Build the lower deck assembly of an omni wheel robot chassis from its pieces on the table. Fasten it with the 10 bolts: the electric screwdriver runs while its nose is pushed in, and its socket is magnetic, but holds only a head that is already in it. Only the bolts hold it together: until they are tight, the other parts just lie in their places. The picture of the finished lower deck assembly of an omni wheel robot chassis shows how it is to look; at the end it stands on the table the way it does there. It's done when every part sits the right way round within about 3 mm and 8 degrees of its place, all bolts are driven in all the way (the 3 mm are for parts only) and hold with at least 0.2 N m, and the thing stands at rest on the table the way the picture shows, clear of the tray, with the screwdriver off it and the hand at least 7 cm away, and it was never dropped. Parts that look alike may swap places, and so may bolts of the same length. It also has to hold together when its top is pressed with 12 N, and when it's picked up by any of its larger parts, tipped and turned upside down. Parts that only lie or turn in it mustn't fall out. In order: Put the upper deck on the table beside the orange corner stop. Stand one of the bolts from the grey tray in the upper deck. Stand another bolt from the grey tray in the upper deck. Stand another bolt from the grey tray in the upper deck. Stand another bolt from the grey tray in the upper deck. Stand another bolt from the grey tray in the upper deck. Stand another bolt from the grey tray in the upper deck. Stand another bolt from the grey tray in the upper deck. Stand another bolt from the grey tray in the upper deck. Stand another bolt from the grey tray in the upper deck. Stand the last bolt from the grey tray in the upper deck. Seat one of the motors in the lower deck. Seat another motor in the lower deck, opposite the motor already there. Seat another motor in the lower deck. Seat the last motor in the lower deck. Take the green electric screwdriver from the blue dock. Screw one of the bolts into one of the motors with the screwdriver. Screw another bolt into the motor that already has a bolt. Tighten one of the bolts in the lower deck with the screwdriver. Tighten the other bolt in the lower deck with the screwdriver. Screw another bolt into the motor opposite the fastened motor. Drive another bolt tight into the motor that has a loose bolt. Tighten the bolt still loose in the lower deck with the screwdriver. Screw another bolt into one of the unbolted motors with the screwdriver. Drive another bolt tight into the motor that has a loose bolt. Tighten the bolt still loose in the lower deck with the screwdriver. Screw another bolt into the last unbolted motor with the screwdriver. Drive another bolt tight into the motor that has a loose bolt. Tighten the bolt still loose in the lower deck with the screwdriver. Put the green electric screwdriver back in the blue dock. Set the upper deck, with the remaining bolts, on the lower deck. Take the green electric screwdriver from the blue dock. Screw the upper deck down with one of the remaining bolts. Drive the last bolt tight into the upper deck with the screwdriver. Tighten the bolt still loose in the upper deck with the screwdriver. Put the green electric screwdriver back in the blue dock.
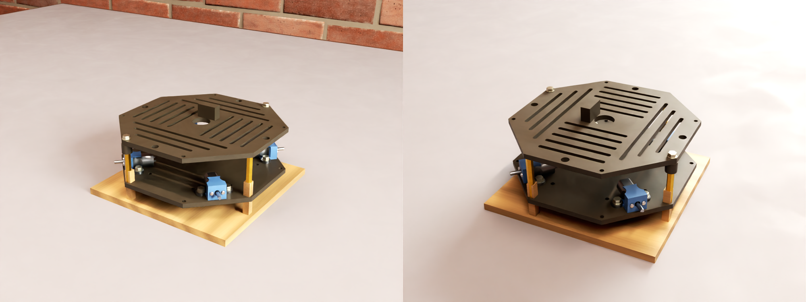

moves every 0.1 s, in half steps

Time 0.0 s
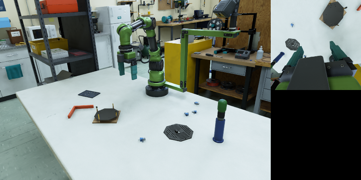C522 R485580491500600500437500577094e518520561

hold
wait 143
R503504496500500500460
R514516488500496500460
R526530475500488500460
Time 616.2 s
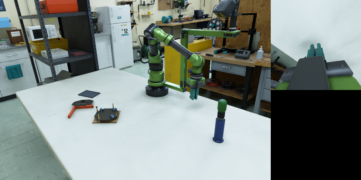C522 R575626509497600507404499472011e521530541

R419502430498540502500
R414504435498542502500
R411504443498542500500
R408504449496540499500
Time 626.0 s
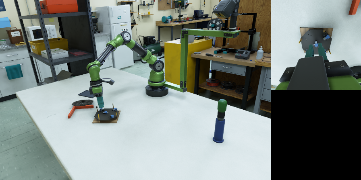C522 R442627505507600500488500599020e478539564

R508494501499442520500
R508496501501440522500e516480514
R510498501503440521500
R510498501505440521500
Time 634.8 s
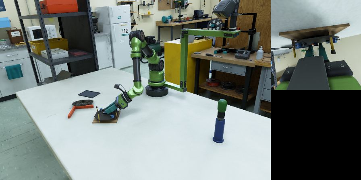C522 R447637506415553494507500400022e499536543

hold
R500500498
hold
hold
hold
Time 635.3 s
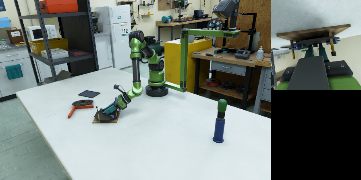C522 R446637506415553494507500400022e499536543

hold
hold
hold
R500500500500500500478
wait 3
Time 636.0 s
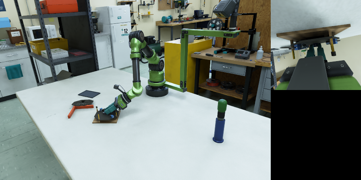C522 R446637506415553494507500400015e499536543

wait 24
R500500500492506497500
R500498500475520490500
R500496500462534485500
R500496500456540482500
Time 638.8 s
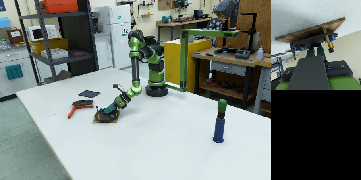C522 R446637506418557497493484402014e497535545

R500498500456542484500
R498496500458542484500
R498494500458544486500
R500496500460546486500
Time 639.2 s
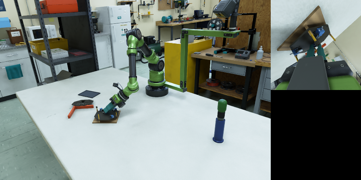C522 R446636506425566501460457419014e494534549

R500498500462548487500
R500496500462548487500
R500496500463548489500
R500498500465550491500
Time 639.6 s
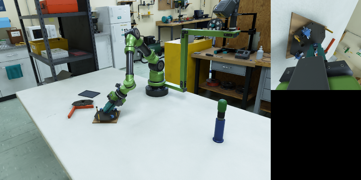C522 R446635506432573506435444449014e492534552

R502500502465552491500
R500498502467554491500
R500496500469554492500e484506510
R500496500471554494500
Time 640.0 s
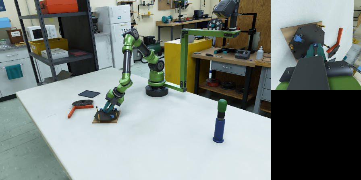C522 R447635506442580513419441500014e490535554

R500496500471554494500
R500496500473556494500
R500498500474558496500
R500498502476558499500
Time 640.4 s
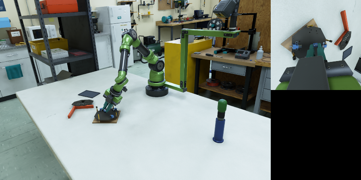C522 R447634506451585518427448545014e488536554

R500496502478558499500
R502496500480558499500e488510498
R502498500482560499500
R500498502482560501500
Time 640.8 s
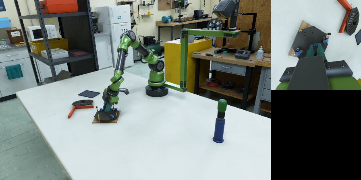C522 R447633506461589525455458579014e486538554

R500498502484560502500
R502498502485560504500
R502498502487562504500
R502498502489562505500
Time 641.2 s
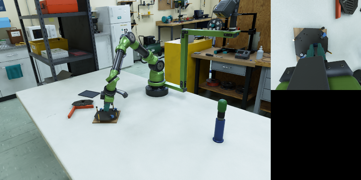C522 R447633506471591530497468595014e485540552

R502498502491562507500e491514491
R502500502493562507500
R499500504495562507500
R500498502497562510500
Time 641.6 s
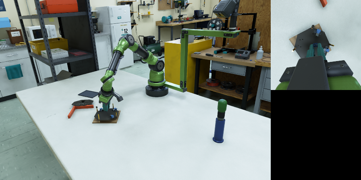C522 R447633507482592536542474587014e483543549

R502498502498560512500
R502500502500560512500
R502502502500562512500e491520489
R502500502502562512500
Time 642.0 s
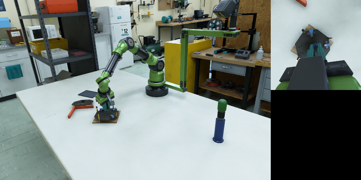C522 R448632507492591542579480558014e482546546

R499500504504560515500
R502500502506560515500
R502500502508560515500
R502498502510560518500
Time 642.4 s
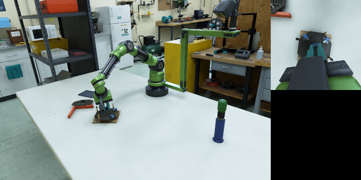C522 R448632508503588547598488516014e482551543

R502500502512556518500
R502502502512550516500
R502504502509538511500
R502502500505520507500
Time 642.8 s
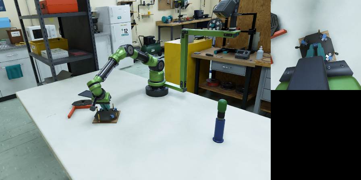C522 R448633508512585551598499479014e482555539

hold
hold
hold
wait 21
R500502500500500500506
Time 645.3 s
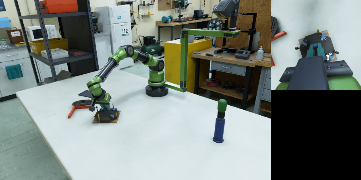C522 R448633508512585552597500477014e482555539

R498508502
R498512502
R498512502e489506505
R498508500498500500500
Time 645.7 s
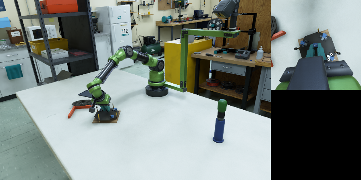C522 R448635509512585552597500476015e481556539

R500504500
hold
R501502496
R499502494
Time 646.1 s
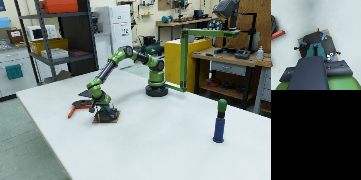C522 R448635508512585551597500477015e480557539

R499504492
R499506492498500500500
R499506492494500501500
R499506492490500501500
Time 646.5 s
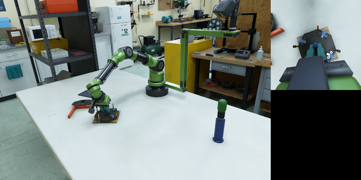C522 R448636506512587549597500477015e480558539

R499504494488500502500
R499504494485500504500
R497504494483500504500
R497504492483500504500
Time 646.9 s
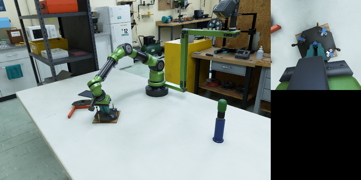C522 R447637505510592539597500477015e480554542

R497504494485500504500
R499504494485500504500
R497504495486500502500
R497506495484500502500
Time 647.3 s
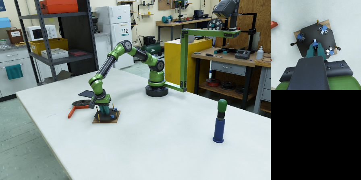C522 R447638504507595529597499477015e479550547

R499506496483500504500
R499506496485500504500
R501506496485500504500
R501504496483500504500
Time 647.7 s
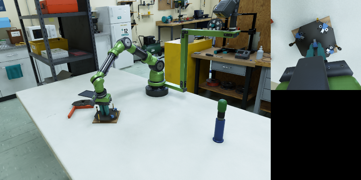C522 R447639503504598518597500477015e479546551

R501504496483500504500
R501504496486500502500
R500502498486500502500
R498502498485500504500
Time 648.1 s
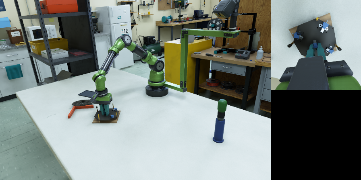C522 R447639502502600506597500477015e479543556

R498502498485500504500
R500502498488500502500
hold
hold
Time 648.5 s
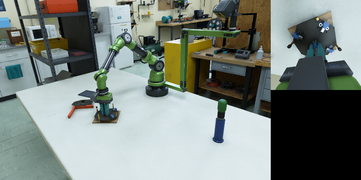C522 R446639502500600500597500477015e479541560

R500502500
hold
R500502500500500500514
R500502500500500500508
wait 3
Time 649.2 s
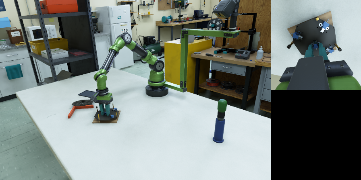C522 R447640502500600500597500477023e479541559

hold
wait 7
R500496500
R501484504
R502474512
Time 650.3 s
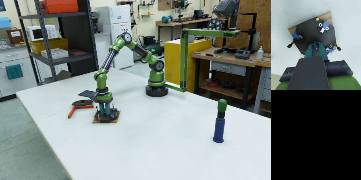C522 R447639502500600500597500477023e479540560

R506476527
R509486540500500500503e510478532
R507500533
R505508521
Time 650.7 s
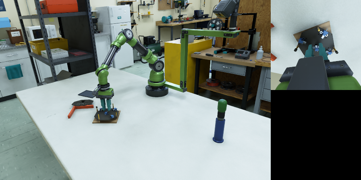C522 R448635509500600500597500477023e481536565

R503506508
R501502504500502500497
hold
hold
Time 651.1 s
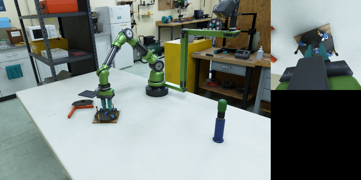C522 R449636510500600500597500476026e482535566

hold
hold
hold
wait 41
R500508500500498500500
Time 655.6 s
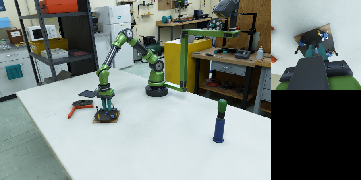C522 R449636510500600500597500476020e482535566

R498520498e498506488
R498524498502498500500
R500514500
hold
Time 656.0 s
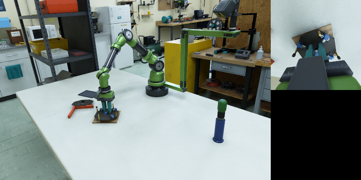C522 R448640510500600501597500478020e481537563

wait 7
R500500500500500500480
hold
hold
hold
hold
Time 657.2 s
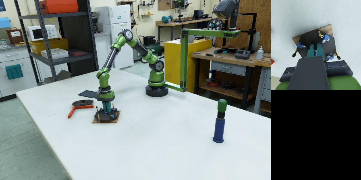C522 R448640510500600500597500478011e481537564

hold
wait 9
R498494498500506500500
R497480495498524500500
R490474486498538500500
